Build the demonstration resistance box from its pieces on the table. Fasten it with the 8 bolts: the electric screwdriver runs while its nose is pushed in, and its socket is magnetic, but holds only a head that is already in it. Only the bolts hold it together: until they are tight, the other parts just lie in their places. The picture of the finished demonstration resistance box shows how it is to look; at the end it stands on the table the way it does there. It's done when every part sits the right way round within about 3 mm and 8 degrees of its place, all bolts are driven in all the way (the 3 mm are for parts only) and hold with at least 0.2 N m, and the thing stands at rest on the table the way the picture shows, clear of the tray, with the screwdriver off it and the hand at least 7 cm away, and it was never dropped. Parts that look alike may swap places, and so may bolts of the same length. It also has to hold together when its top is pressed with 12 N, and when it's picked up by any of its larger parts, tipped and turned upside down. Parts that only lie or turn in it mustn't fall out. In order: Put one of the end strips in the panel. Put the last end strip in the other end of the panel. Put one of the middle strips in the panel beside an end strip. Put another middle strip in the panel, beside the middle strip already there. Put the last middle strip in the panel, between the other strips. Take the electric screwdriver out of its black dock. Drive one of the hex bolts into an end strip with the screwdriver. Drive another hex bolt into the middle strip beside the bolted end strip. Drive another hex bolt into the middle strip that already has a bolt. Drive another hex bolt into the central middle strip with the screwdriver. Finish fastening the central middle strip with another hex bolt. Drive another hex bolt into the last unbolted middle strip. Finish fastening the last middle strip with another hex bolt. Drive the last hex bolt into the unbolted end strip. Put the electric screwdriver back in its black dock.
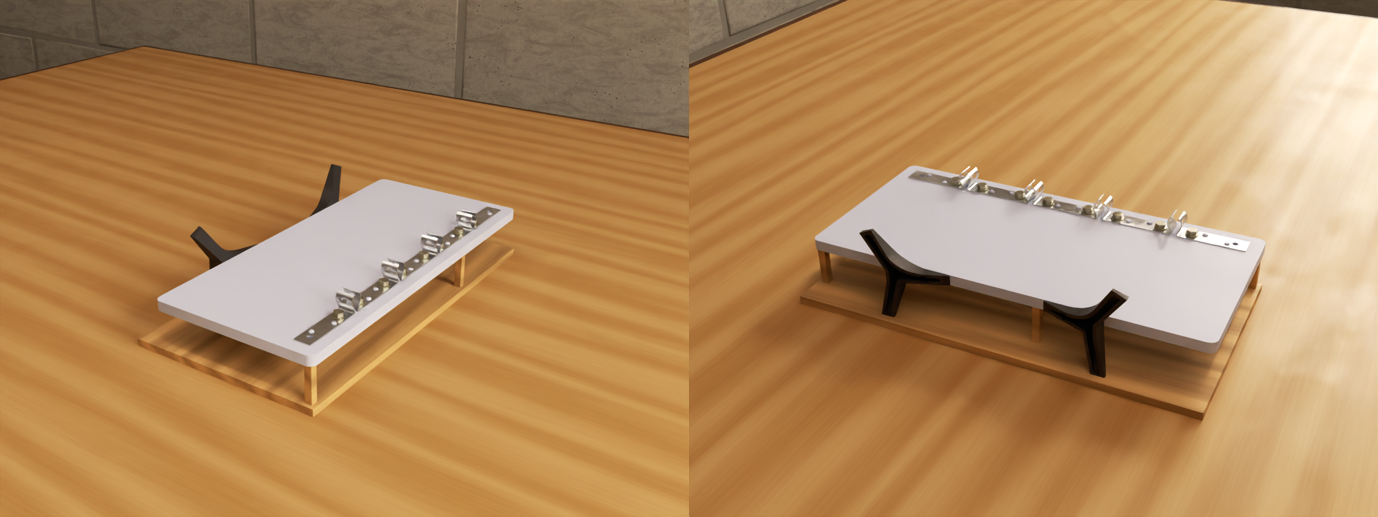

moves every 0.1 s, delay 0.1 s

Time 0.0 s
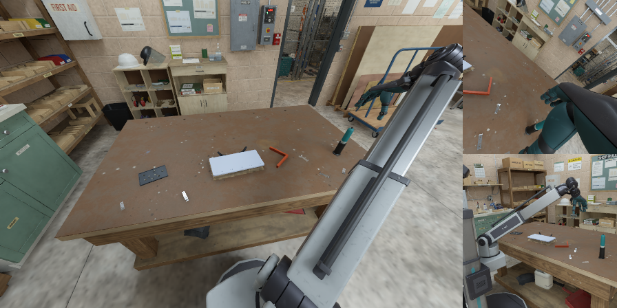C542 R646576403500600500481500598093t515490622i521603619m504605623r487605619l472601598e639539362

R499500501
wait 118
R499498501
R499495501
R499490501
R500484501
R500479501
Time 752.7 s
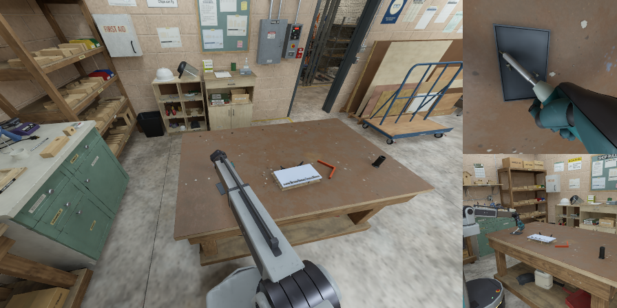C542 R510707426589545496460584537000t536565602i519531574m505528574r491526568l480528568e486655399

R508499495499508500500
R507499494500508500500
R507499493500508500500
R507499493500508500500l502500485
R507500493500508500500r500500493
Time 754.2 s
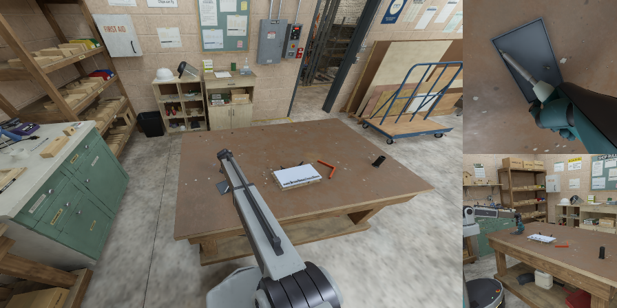C542 R516710414578545456474587542000t535566602i519532573m505528574r492526568l480527568e493657404

R496505501496499504500r500500493
R495504502498497503500
R495502502499496502500
R496500502500496501500r499500493
R496500503501497501500i501498494l503500484
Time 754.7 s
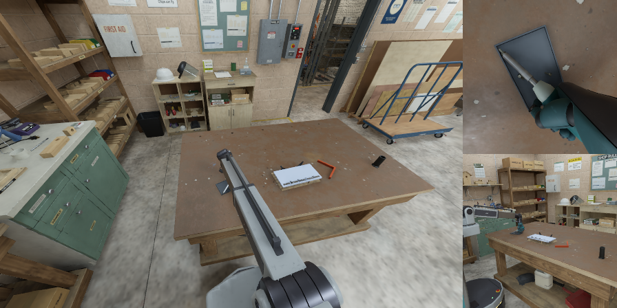C542 R513712415578546459468587537000t536565602i519532573m505528574r492526568l480527568e492658405

R496499502501497501500
R496499502500497500500
R496499501500498500500
R497500500
R499499499
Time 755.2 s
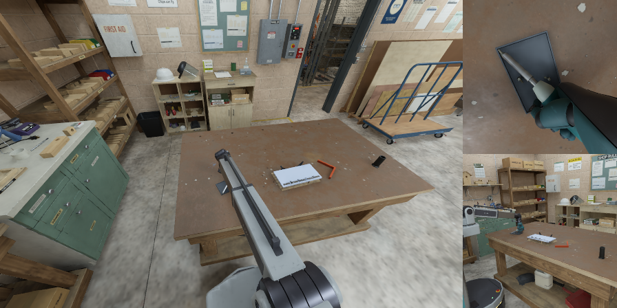C542 R511712416580546461467587536000t536565602i519531574m505528574r491526568l480527568e490658405

R500499499
R500499499500499500500t499502499r500500492
R499500499
hold
Rr501500493
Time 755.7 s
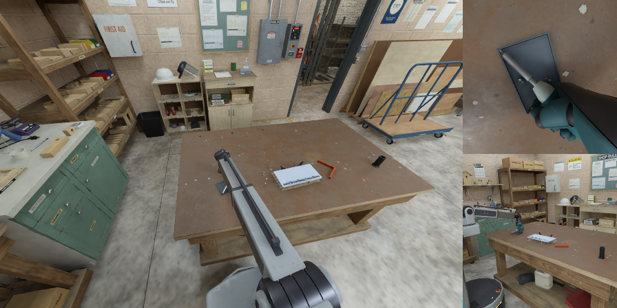C542 R511712415580546462467587536000t536565602i519531574m505528574r492526568l480527568e489658405

hold
hold
hold
Rl502500485
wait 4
Rl503501485
Rt498503498
hold
hold
Ri501499494r500500493
hold
hold
hold
Rt498502499
hold
hold
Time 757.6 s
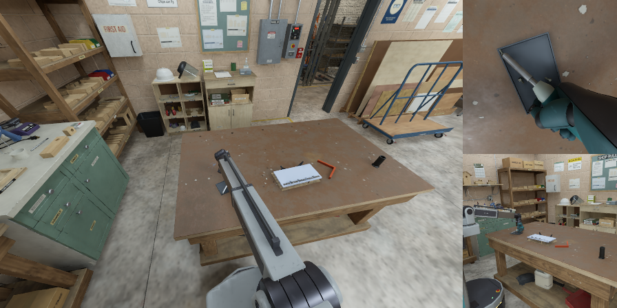C542 R511712415580546462467587535000t536565601i519531574m505528574r492526568l480527568e489658405

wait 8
Rl502500485
hold
hold
hold
Rr500500492
hold
Ri501500494
hold
hold
Rl503501485
hold
Rr500501493
R500499500t499503499
R501499500i501499494
R502500502501501500500
R503500503
R503499503
R503499502500501501500
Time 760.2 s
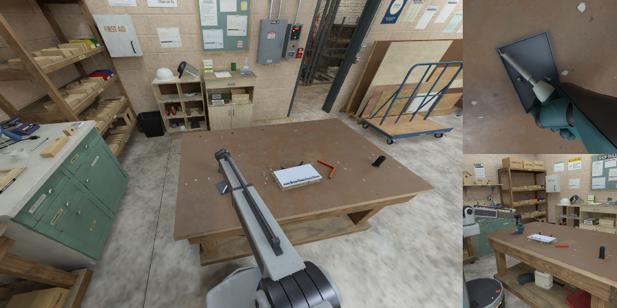C542 R512712416580546461467587536000t536566602i519532573m505528574r492526568l480528568e490658405

R503499500500503501500
R503500497500503500500
R503500496500503500500t498502499
R503499496500504500500
R503499496501504501500
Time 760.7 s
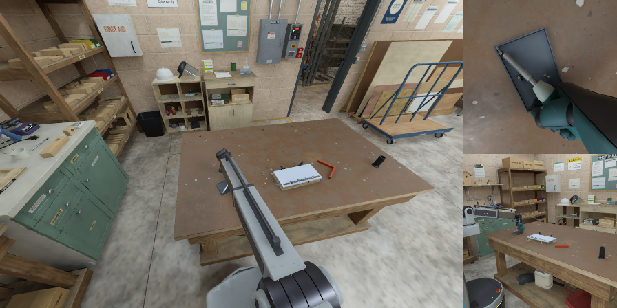C542 R513712415578546457469587538000t536566602i519532573m505528574r492526568l480528568e492658406

R503500496501504501500r500500492l502500485
R503500497500504500500
R502500497500503500500i501498494
R501499497
R500499498
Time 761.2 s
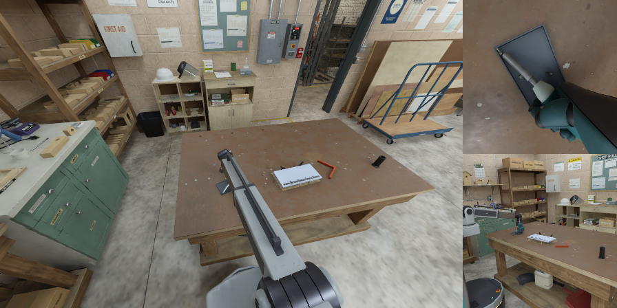C542 R514712412575546452471587540000t536565602i519531573m505528574r492526568l480527568e494658405

R499500498
R499500498
hold
R500500499r500500493
hold
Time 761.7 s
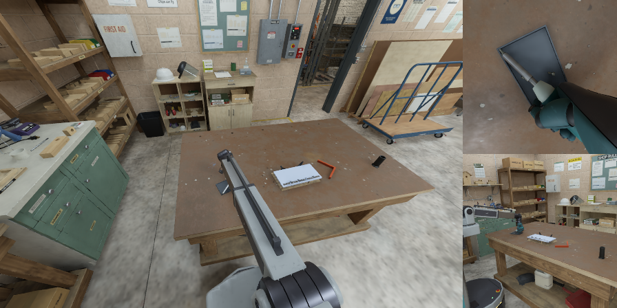C542 R514712411574546452472587540000t536565602i519531573m505528574r492526568l480527568e493658404

R500500499500500500500
hold
Rl503501485
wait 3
Ri501499495
hold
Rt497503498
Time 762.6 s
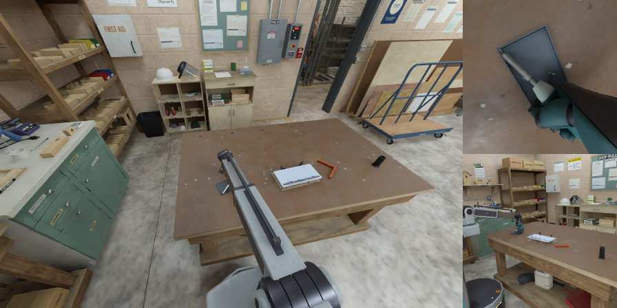C542 R514712411574546452472587540000t536565602i519531574m505528574r492526568l480528568e494658404

hold
hold
Rl502500485
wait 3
Rt498502499
hold
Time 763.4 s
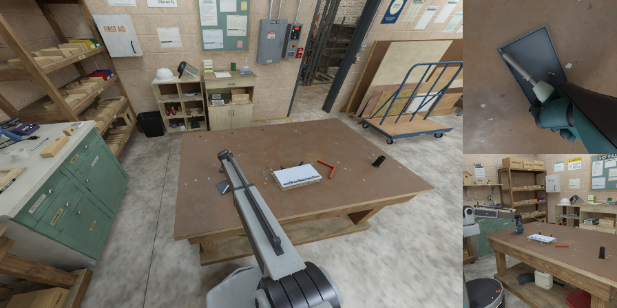C542 R514712411574546452472587540000t536565601i519531574m505528574r492526568l480527568e494658404

hold
hold
hold
hold
hold
Rt499502499
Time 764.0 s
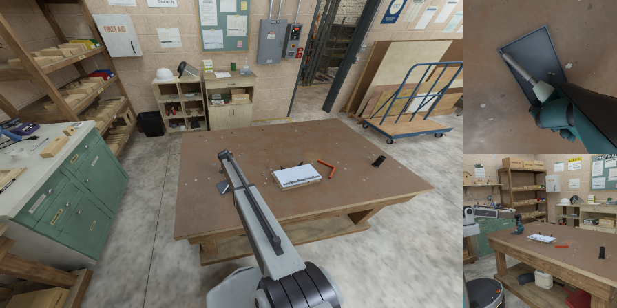C542 R514712411574546452472587540000t536565601i519531574m505528574r492526568l480527568e494658404

hold
hold
hold
Ri501499494l503501484
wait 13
Rl502500485
hold
hold
R499500500i500500494
R498500499
R498500498
R498500498
R498500497t498503499i501499495
R498500497r501500493
